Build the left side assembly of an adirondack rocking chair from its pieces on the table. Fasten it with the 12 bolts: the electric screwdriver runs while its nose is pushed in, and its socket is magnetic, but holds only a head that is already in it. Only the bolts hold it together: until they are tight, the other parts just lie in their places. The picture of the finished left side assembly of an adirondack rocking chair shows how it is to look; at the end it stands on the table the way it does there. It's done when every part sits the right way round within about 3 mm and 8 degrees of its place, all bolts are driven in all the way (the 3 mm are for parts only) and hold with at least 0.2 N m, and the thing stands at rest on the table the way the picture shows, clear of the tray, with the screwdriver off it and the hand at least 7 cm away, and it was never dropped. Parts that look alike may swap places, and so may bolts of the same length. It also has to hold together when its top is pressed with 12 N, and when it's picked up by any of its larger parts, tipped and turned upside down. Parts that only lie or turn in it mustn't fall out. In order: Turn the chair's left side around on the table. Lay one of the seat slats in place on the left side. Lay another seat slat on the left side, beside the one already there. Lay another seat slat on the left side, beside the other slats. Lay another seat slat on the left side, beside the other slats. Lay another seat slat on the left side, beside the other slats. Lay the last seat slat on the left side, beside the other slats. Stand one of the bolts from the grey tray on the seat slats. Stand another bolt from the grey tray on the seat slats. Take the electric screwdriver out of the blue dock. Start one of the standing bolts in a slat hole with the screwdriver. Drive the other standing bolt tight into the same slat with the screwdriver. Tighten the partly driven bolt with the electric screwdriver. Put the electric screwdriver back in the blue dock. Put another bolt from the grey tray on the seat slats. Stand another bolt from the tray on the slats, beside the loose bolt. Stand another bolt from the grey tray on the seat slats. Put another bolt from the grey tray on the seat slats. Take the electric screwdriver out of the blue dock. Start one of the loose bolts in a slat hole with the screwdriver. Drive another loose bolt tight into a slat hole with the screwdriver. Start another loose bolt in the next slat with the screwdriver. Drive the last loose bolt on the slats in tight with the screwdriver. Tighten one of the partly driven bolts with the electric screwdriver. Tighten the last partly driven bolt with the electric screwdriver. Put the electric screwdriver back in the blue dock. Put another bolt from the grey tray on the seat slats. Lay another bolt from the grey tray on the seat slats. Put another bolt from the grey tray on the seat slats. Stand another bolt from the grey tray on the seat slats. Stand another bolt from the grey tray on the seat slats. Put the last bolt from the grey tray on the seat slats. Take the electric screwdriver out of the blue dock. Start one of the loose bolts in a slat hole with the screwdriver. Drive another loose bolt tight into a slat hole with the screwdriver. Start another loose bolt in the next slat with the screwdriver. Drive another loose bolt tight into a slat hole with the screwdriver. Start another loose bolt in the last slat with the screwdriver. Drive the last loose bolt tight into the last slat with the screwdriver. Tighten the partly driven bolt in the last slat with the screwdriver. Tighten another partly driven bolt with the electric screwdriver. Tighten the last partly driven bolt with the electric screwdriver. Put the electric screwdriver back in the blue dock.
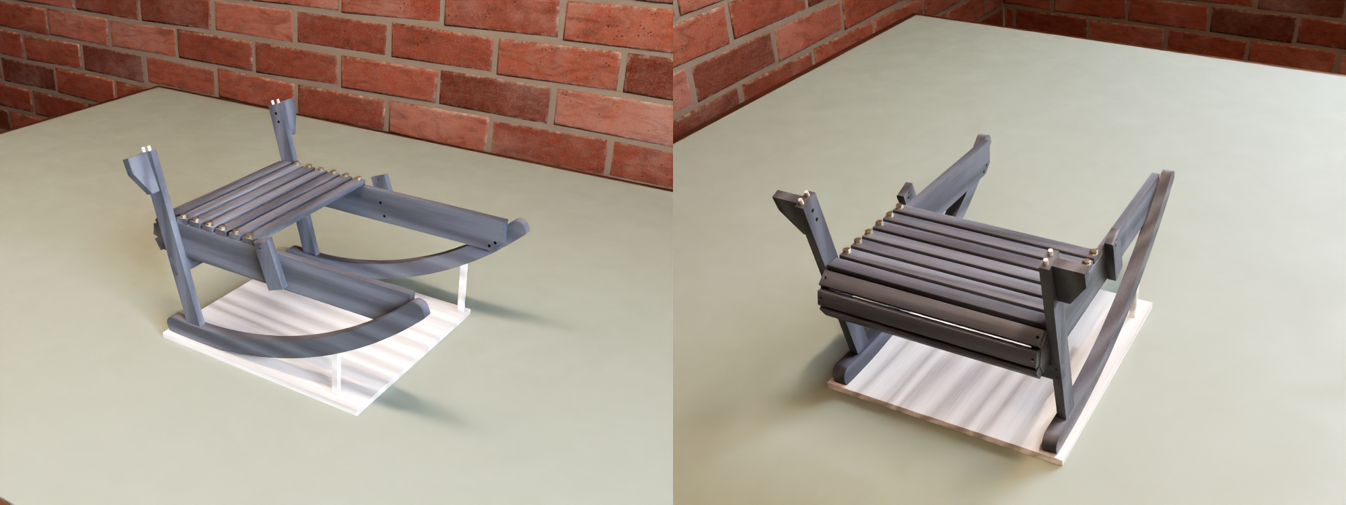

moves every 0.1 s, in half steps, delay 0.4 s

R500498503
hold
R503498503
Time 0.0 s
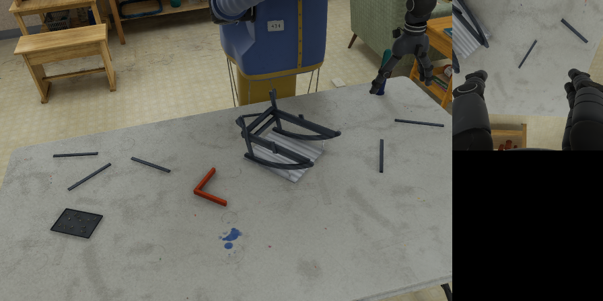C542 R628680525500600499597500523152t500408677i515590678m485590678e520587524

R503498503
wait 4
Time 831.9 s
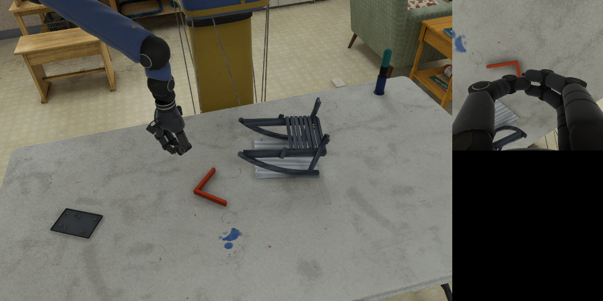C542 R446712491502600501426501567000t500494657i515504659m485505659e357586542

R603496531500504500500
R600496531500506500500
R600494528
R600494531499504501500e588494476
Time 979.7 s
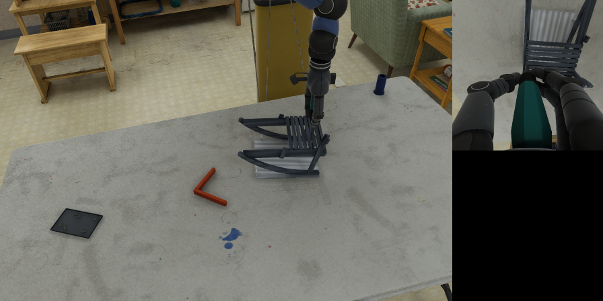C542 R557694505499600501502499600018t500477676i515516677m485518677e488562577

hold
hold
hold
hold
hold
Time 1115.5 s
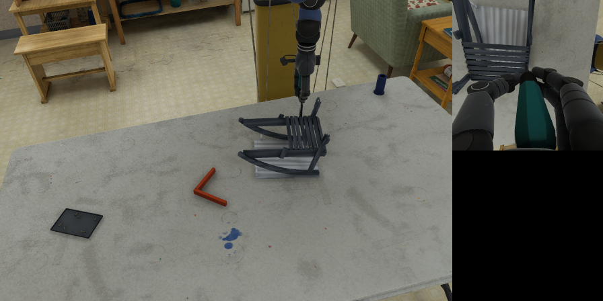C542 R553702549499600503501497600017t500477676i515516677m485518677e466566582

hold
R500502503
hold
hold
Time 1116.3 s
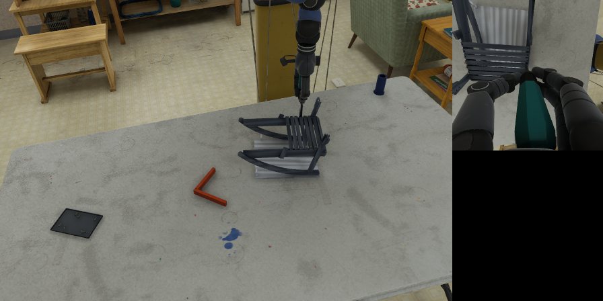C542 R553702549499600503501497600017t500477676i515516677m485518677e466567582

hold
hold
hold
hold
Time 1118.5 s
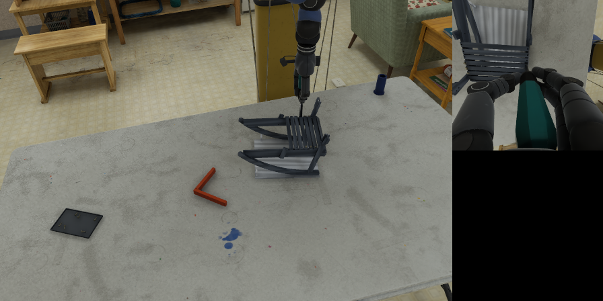C542 R553702548499600509501491600017t500477676i515517677m485518677e467567582

R501502484520500502500e583518485
R503498500
R500494506e517496497
hold
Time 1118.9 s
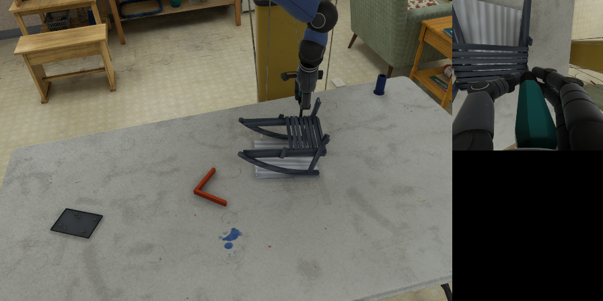C542 R553703541500594534501466594017t500477676i515517677m485518677e484571577

hold
hold
hold
hold
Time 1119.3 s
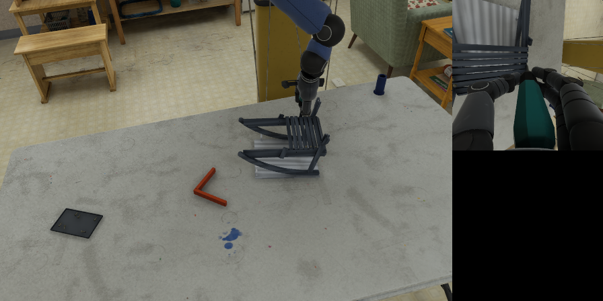C542 R553704538500589546501454589018t500477676i515517677m485518677e493572575

hold
hold
hold
hold
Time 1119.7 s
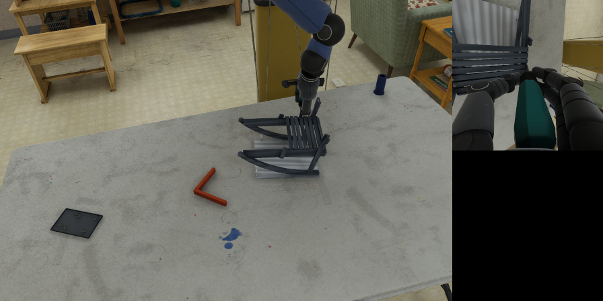C542 R553704538499589545501455589018t500477676i515517677m485518677e493572575

hold
hold
hold
hold
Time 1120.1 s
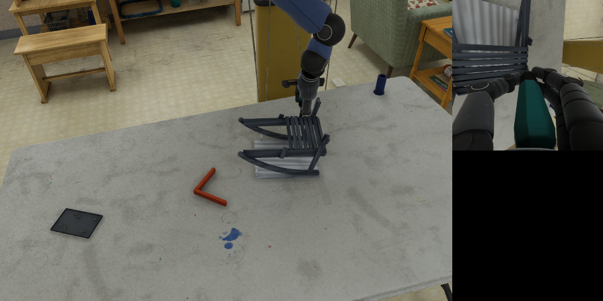C542 R553704538499589545501455589018t500477676i515517677m485518677e493572575

hold
hold
hold
hold
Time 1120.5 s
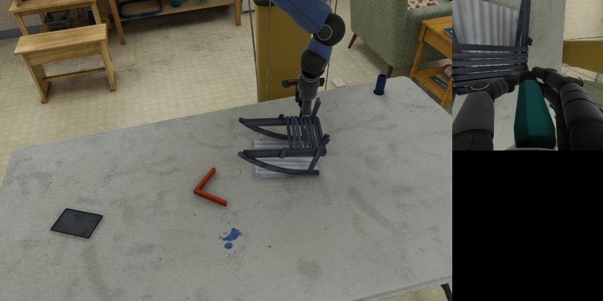C542 R553704538499589545501455589018t500477676i515517677m485518677e493572575

hold
hold
hold
hold
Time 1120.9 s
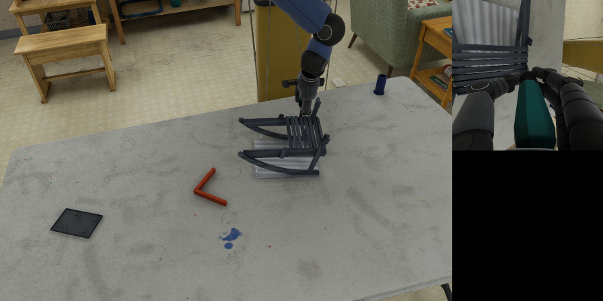C542 R553704538499589545501455589018t500477676i515517677m485518677e493572575

hold
hold
hold
hold
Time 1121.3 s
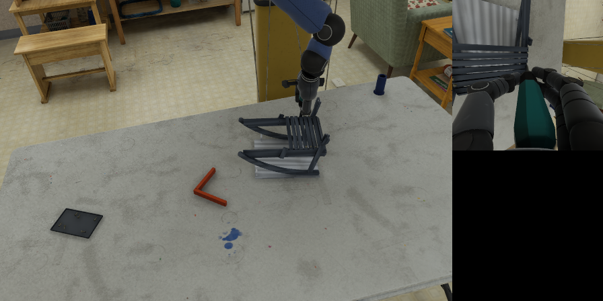C542 R553704538499589545501455589018t500477676i515517677m485518677e493572575

hold
hold
hold
hold
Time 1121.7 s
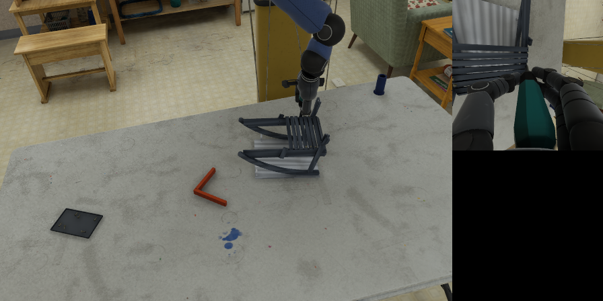C542 R553704538499589545501455589018t500477676i515517677m485518677e493572575

hold
hold
hold
hold
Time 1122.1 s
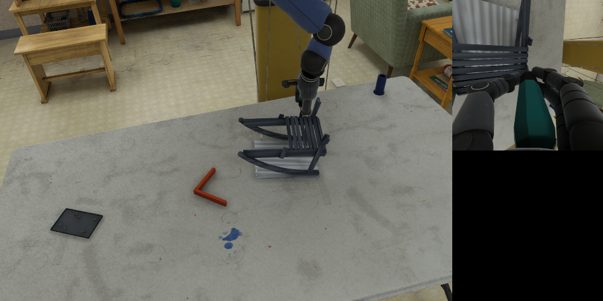C542 R553704538499589545501455589018t500477676i515517677m485518677e493572575

hold
hold
hold
hold
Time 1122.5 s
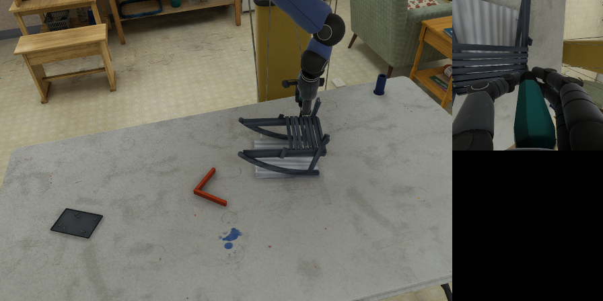C542 R553704538499589545501455589018t500477676i515517677m485518677e493572575

hold
hold
hold
hold
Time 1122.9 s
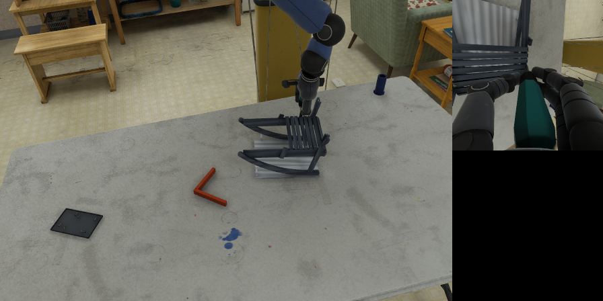C542 R553704538499589545501455589018t500477676i515517677m485518677e493572575

hold
hold
hold
hold
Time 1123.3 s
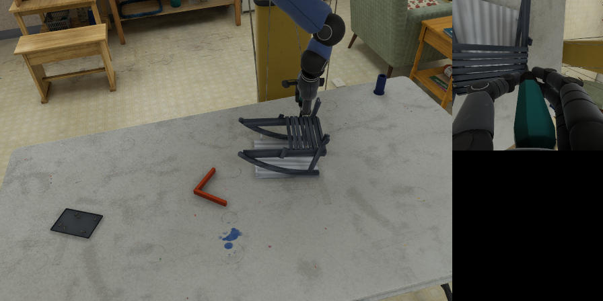C542 R553704538499589545501455589018t500477676i515517677m485518677e493572575

hold
R501492501
R501490499
R501486490497500500500
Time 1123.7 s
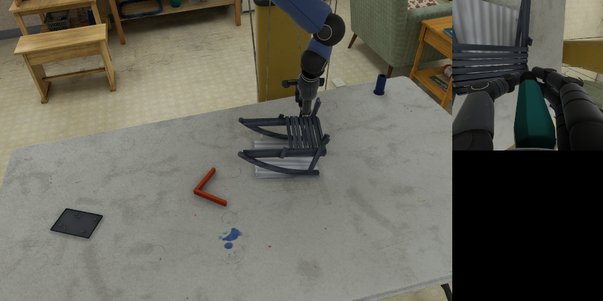C542 R553704538499589545501455589018t500477676i515517677m485518677e493572575

R501482479492500500500
R502476463486500500500
R503474450479500499500
R502472436472500501500
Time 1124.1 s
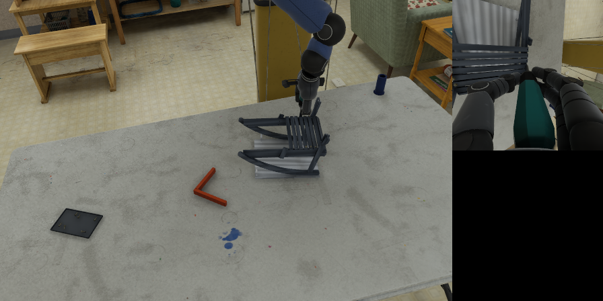C542 R553703538499589546501454589018t500477676i515517677m485518677e494572575

R502470428469502501500
R504472426467502499500
R502474428467500499500e492482503
R501478441472500501500
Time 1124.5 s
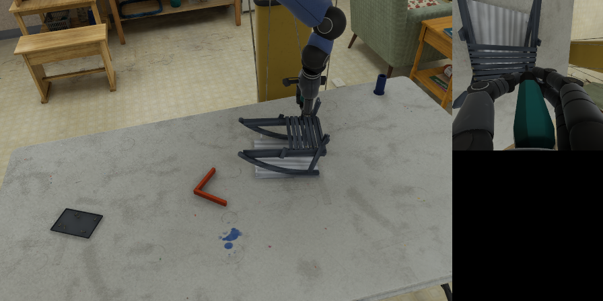C542 R553700531499592539501461592018t500477676i515517677m485518677e492568575

R502482458479500499500
R502488472484500499500
R501490484489500500500
hold
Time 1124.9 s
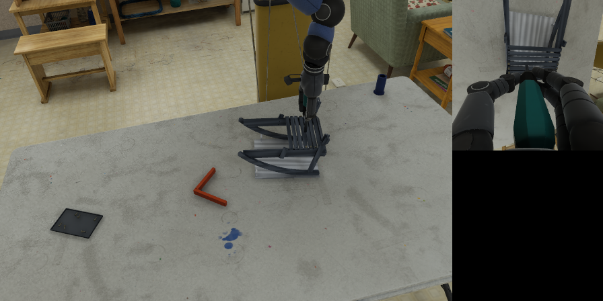C542 R553695512499599515502485599018t500477676i515517677m485518677e490563576

R501494501
hold
hold
Rt500521491
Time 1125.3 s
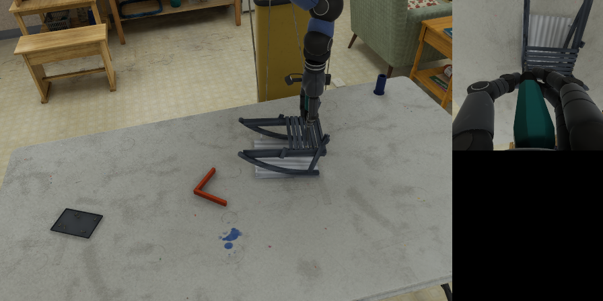C542 R553693504499600503502497600018t500477676i515517677m485518677e488561577

hold
hold
hold
hold
hold
hold
hold
hold
hold
hold
Rm500484494
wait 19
R500498503
R502502504
R502510504
R502518504500500503500
R502522504
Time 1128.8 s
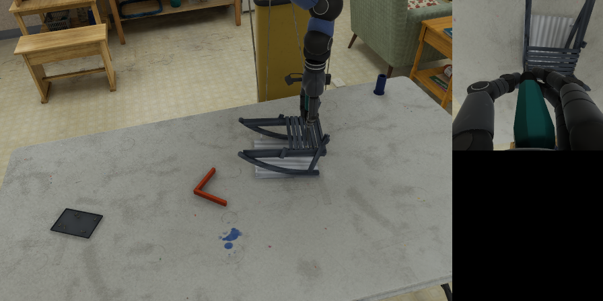C542 R553693504499600502502498600018t500477676i515517677m485518677e487561577

R503520506
R502512504499500501500
R500504503
R503502503
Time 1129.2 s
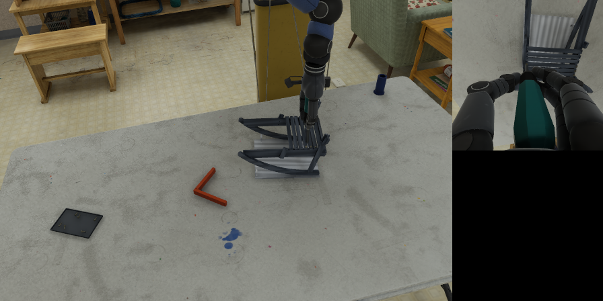C542 R553696504498600503502497600018t500477676i515517677m485518677e488563576

R502504504
R500506503
R499506501
R500506503
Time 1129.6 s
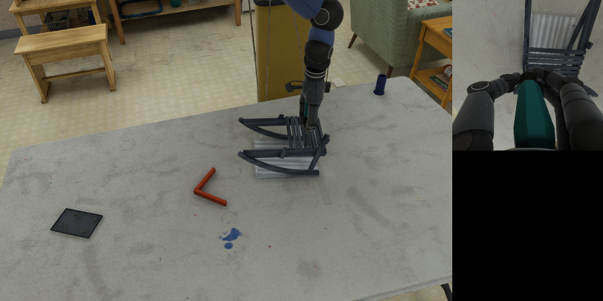C542 R553700504497600502502498600018t500477676i515517677m485518677e490565576

R502506504
hold
hold
hold
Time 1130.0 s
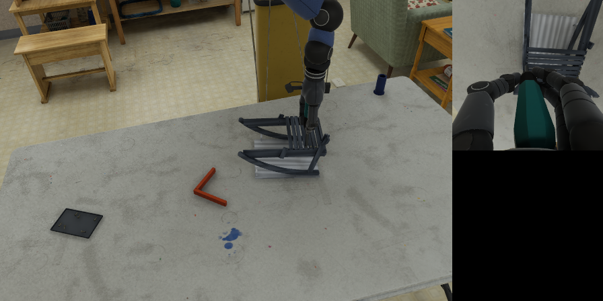C542 R553701504497600502502498600017t500477676i515517677m485518677e490566576

hold
hold
hold
hold
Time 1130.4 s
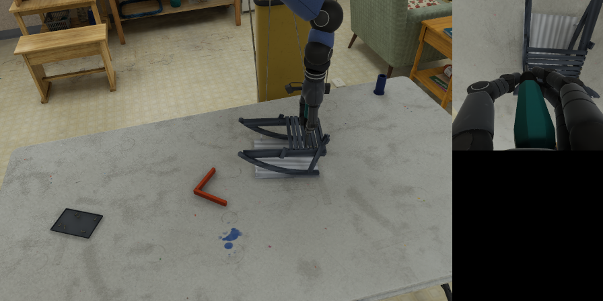C542 R553701504497600502502498600017t500477676i515517677m485518677e490566576

hold
hold
hold
hold
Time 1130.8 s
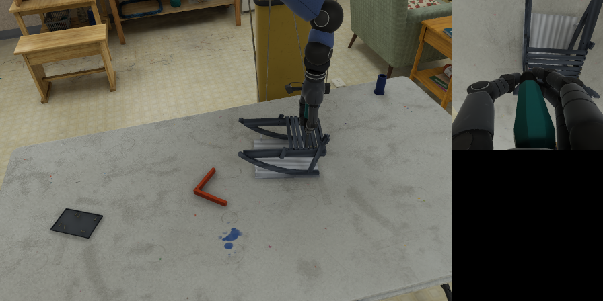C542 R553701504497600502502498600017t500477676i515517677m485518677e490566576

hold
hold
hold
hold
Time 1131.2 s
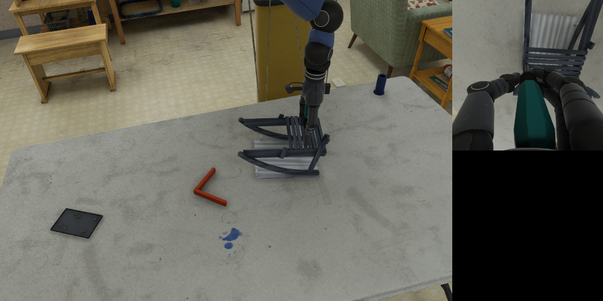C542 R553701504497600502502498600017t500477676i515517677m485518677e490566576

hold
hold
hold
hold
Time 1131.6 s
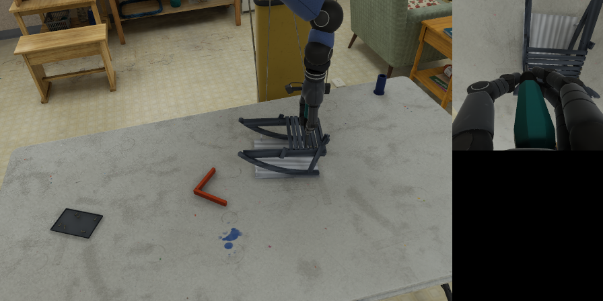C542 R553701504497600502502498600017t500477676i515517677m485518677e490566576

R502502504
hold
R502504504
hold
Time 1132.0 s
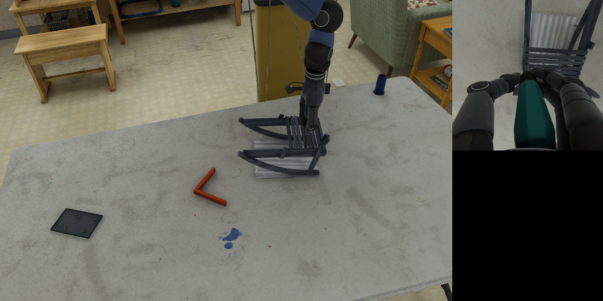C542 R553701504497600502502498600017t500477676i515517677m485518677e490566576

hold
hold
hold
hold
